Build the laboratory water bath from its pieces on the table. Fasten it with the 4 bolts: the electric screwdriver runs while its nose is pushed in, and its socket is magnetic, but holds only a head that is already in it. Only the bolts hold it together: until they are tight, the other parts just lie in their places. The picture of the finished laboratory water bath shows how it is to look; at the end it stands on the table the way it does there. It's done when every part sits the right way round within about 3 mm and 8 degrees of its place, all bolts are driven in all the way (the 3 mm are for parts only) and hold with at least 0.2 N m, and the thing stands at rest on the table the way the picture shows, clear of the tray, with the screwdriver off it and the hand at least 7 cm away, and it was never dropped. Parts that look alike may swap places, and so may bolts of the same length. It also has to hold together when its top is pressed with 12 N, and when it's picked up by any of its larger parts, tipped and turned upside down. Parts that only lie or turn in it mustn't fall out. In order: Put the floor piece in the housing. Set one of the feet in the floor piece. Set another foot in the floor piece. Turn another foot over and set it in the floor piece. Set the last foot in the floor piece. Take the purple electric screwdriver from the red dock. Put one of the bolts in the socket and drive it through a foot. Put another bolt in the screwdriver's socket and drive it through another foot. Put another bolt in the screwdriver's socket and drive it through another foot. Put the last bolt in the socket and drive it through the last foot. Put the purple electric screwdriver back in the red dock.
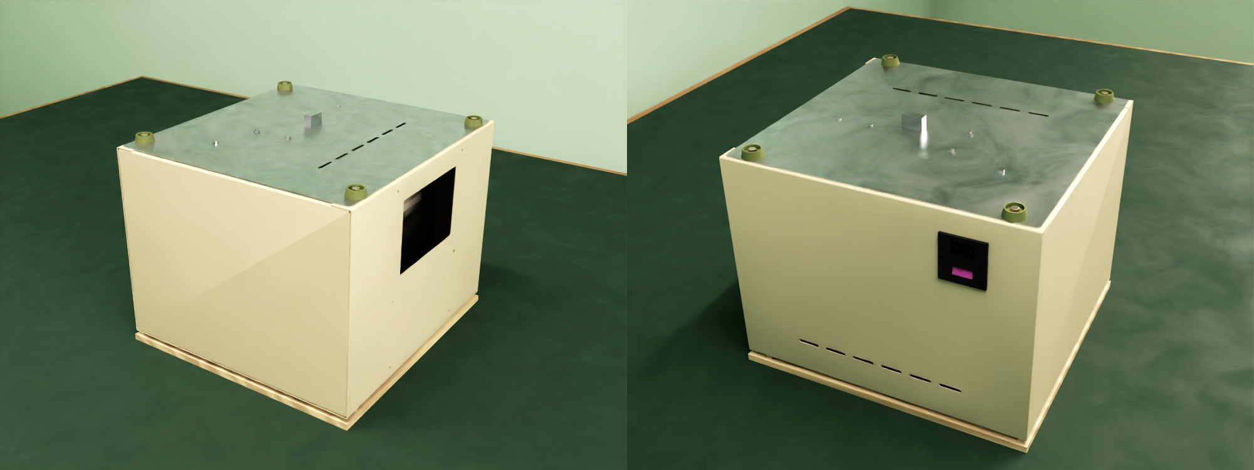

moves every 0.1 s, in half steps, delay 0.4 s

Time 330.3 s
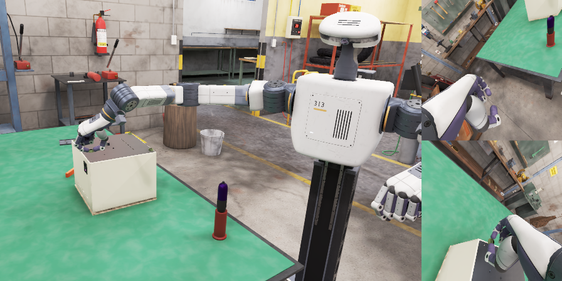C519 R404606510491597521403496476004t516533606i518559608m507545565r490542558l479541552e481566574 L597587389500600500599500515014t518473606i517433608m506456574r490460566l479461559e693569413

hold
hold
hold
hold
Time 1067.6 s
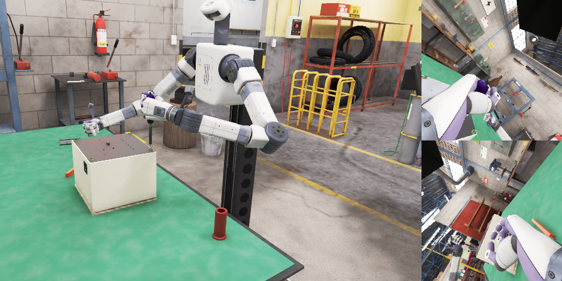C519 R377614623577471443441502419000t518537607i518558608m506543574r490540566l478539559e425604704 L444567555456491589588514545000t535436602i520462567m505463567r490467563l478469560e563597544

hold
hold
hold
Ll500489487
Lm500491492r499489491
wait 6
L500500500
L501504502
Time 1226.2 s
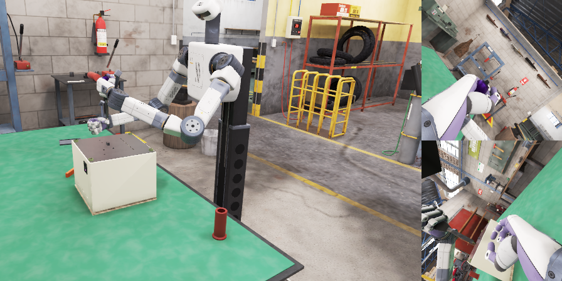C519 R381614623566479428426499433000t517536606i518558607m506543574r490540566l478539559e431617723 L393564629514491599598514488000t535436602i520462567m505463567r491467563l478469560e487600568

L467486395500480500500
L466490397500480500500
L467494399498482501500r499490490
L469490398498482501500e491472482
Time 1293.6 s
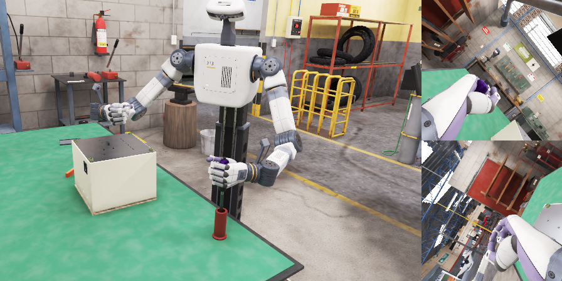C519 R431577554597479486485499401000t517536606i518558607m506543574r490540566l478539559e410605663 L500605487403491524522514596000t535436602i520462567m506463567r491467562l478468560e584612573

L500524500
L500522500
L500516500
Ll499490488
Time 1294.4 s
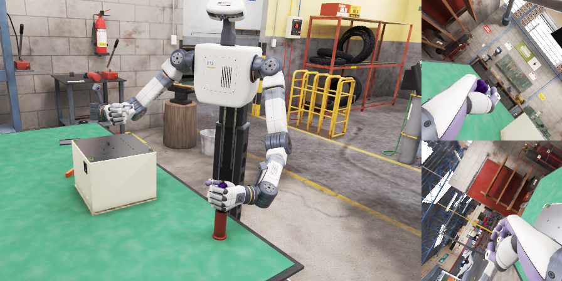C519 R431577555597479486485499401000t517536606i518558607m506543574r490540566l478539559e410605663 L500621486403491524522514596000t535436602i520462567m506463567r491467562l478468560e577613573

Lt499501502i500500502m500499500r500499499
L502504499501500502500t499515513i500503523m500499514r500499504l501498498
Lt492540523i501482550m499483541r499494529l501499511
Lt486562519i504445555m499450554r497470553l498483538
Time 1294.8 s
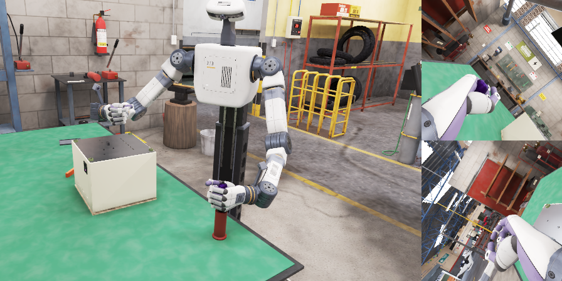C519 R431577555597479486485499401000t517536606i518558607m506543574r490540566l478539559e410605663 L500621486403492524522514596000t535436602i520461567m506463567r491467562l478469560e577613573

L498502501t487552510i502432534m499441541r497439551l494448545
Lt488536499i500455507m499449516r498432527l493434528
Lt492518497i498480497l495449504
Lt494511497i499493498m500487499r500482499l500477494
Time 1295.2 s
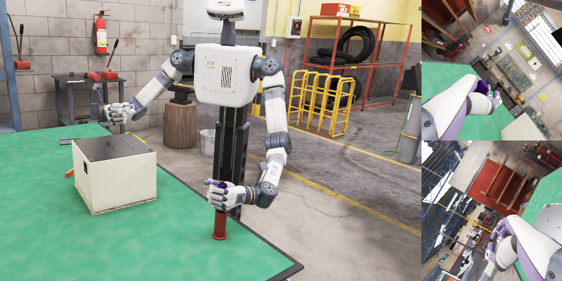C519 R431577554597479486485499401000t517536606i518558607m506543574r490540566l478539559e410605663 L501622486403492524522514596000t535452616i520464592m506462585r491468572l478469564e577613573

Lr500494499l501489495
Li500498499m500497500
L501500502l500496498
L516498496e516496496
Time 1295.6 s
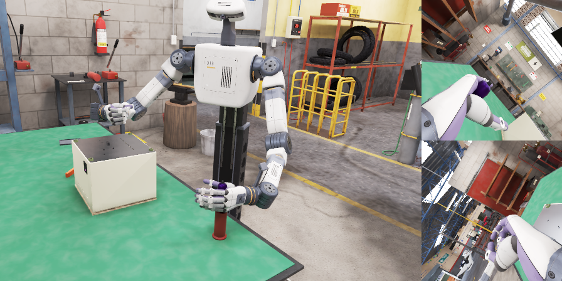C519 R431577554597479486485499401000t517536606i518558607m506543574r490540566l478539559e410605663 L501622486403492524522514596096t517508624i521397625m504398626r488397622l471404606e577613573

L536496492
L557492485
L569488484
L574484485
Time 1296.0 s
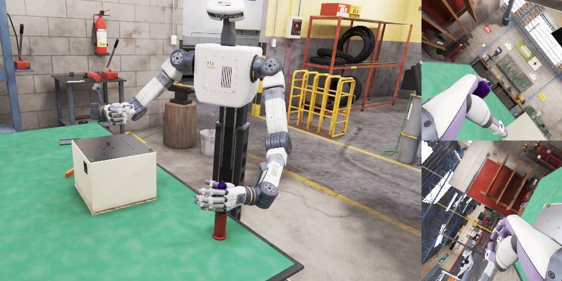C519 R431577554597479486485499401000t517536606i518558607m506543574r490540566l478539559e410605663 L501622486403492524522514596096t515512623i521398625m504394625r488393622l472395602e578612572

L570476486
L565454484
L556432483
L543414489
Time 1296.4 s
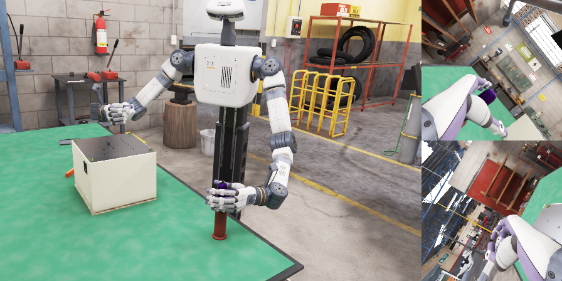C519 R431577554597479486485499401000t517536606i518558607m506543574r490540566l478539559e410605663 L510620483403491523522514597096t515512623i521398626m504394625r488393622l472395602e583611572

L533412495e554478499
L523426497
L514452498
L506476498
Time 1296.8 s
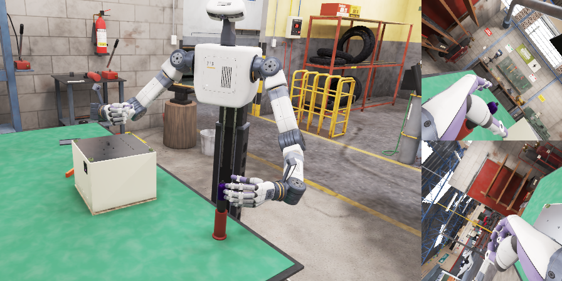C519 R431577554597479486485499401000t517536606i518558607m506543574r490540566l478539559e410605663 L525610480403491523522514597096t515512623i521398626m504394625r488393622l472395602e594608571

hold
L500498500
hold
hold
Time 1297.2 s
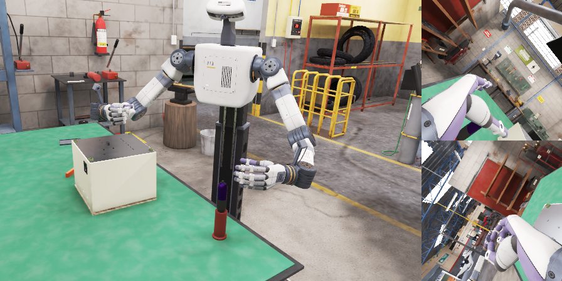C519 R431577554597479486485499401000t517536606i518558607m506543574r490540566l478539559e410605663 L529597480403491524522514596096t515512623i521398626m504394625r488393622l472395602e600605570

hold
hold
hold
hold
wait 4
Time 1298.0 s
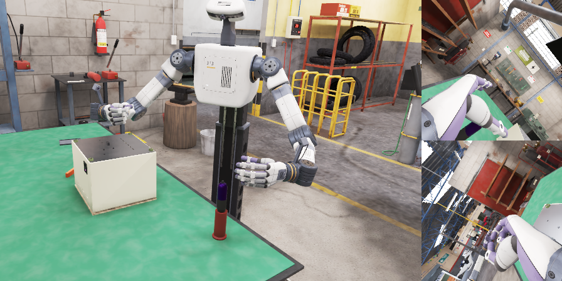C519 R431577554597479486485499401000t517536606i518558607m506543574r490540566l478539559e410605663 L529596480403491524522514596096t515512623i521398626m504394625r488393622l472395602e600605571

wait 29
R500492500
R502476499
R500452500
R501432502
R498418501
R500414500
R500424500
R501444502
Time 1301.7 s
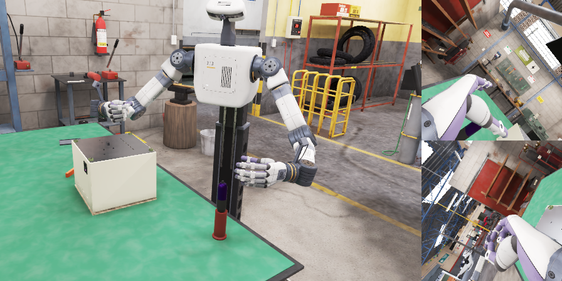C519 R431571554597479486485499401000t517536606i518558607m506543574r490540566l478539559e407603663 L529596479403491524522514596096t515512623i521398626m504394625r488393622l472395602e600605570

R501466502
hold
hold
R500500500
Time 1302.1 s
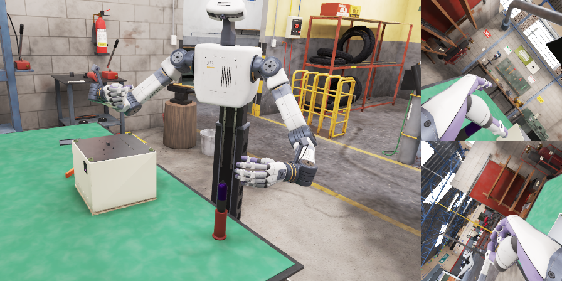C519 R431555554597479486485499401000t517536606i518558607m506543574r490540566l478539559e402597661 L529596480403491524522514596096t515512623i521398626m504394625r488393622l472395602e600605570

hold
hold
hold
hold
hold
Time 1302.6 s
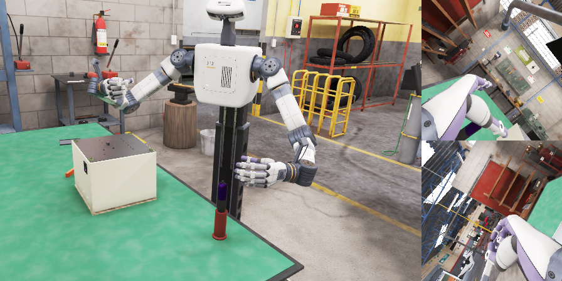C519 R431552555597479486485499401000t517536606i518558607m506543574r490540566l478539559e402596660 L529596480403491524522514596096t515512623i521398626m504394625r488393622l472395602e600605570

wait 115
Rt500493500i499507500
Rt499483501i498519500
Rt496477508i497522507
Rt497483508i498516507
Rt497488507i498510507
Ri500505503
hold
Rt500499500
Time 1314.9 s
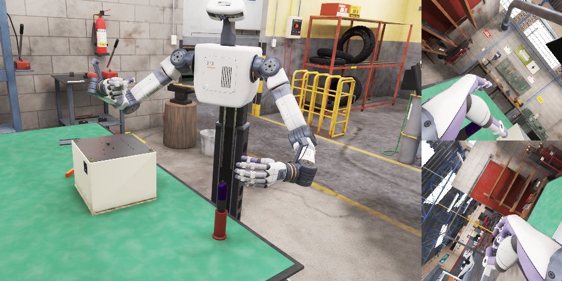C519 R431552555597479486485499401028t515517611i516578612m506543574r490540566l478539559e402596660 L529596480403491524522514596096t515512623i521398626m504394625r488393622l472395602e600605571

Rt502500500
hold
hold
hold
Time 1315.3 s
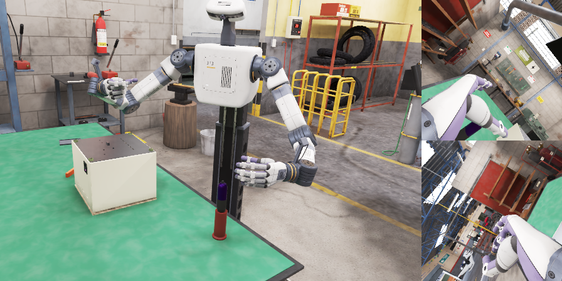C519 R431552555597479486485499401040t513509616i515584616m506543574r490540566l478539559e402596660 L529596480403491524522514596096t515512623i521398626m504394625r488393622l472395602e600605571

hold
hold
hold
hold
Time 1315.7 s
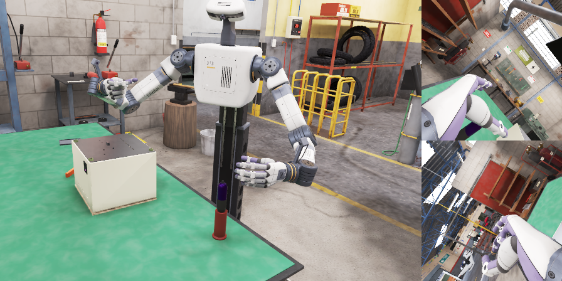C519 R431552555597479486485499401040t515509616i515585616m506543574r490540566l478539559e402596660 L529596480403491524522514596096t515512623i521398626m504394625r488393622l472395602e600605571

hold
hold
hold
hold
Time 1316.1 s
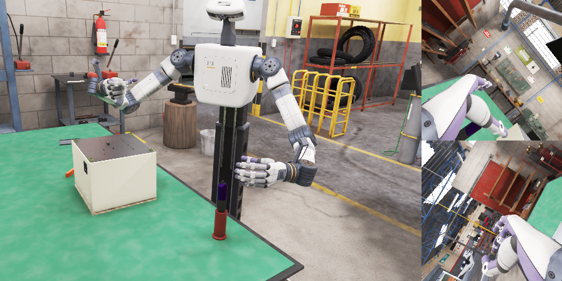C519 R431552555597479486485499401040t515509616i515585616m506543574r490540566l478539559e402596660 L529596480403491524522514596096t515512623i521398626m504394625r488393622l472395602e600605571

done
